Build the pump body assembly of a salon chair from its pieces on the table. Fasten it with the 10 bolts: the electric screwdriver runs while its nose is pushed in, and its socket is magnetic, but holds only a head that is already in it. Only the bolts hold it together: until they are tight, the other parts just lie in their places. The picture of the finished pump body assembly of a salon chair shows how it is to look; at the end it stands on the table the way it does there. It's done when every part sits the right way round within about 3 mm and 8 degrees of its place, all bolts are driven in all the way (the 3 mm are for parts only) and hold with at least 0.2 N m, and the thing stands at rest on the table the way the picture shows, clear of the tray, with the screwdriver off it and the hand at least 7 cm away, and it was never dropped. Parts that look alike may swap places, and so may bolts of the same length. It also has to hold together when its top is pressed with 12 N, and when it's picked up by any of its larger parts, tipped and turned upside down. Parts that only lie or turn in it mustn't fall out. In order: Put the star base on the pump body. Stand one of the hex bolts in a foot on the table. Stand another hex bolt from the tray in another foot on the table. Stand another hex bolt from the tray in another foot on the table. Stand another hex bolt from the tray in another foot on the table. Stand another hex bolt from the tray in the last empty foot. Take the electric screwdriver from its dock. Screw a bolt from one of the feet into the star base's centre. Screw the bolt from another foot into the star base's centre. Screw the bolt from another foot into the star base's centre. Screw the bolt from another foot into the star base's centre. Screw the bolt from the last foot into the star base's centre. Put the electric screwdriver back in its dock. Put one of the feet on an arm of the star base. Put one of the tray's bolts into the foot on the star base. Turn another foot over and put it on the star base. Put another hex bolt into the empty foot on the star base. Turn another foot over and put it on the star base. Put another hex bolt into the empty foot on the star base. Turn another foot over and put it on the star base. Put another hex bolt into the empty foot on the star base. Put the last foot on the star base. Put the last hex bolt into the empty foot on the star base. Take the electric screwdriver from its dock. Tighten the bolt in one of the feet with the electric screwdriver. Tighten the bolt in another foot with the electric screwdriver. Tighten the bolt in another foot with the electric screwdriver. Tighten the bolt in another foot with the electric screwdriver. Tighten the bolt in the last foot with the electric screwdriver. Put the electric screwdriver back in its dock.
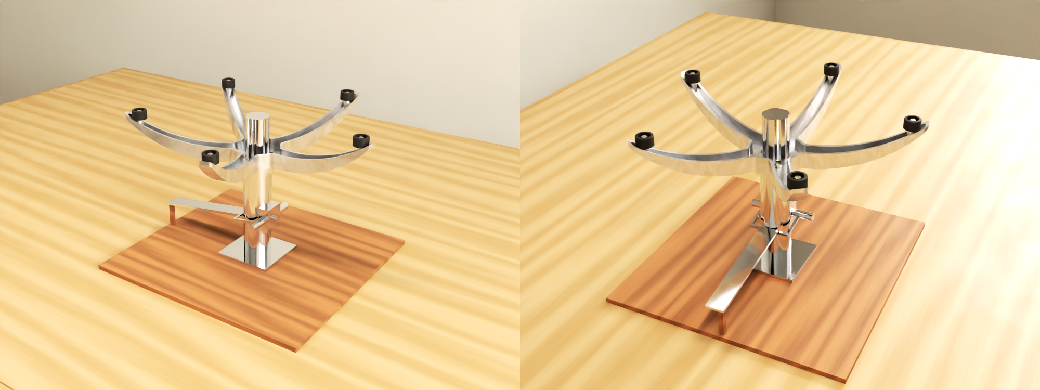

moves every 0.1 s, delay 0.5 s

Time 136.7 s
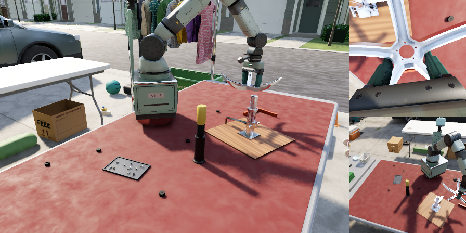C523 R598589560498600494438503578070e541474551

R491487459500494502500
R489489464499495502500
R491494473499496501500
R493500479500497501500
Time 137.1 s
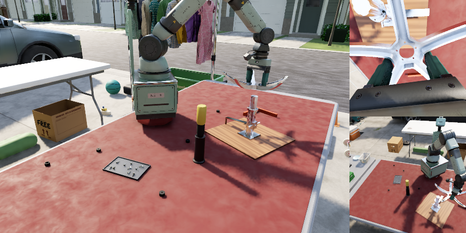C523 R597582541496600493431503572070e536471542

R496507488
R497510494
R499509500
R500506500
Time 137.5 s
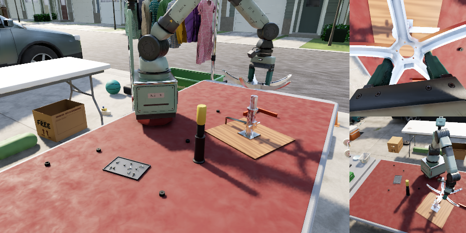C523 R594576524495600493425501566069e532469534

R500503500
hold
hold
hold
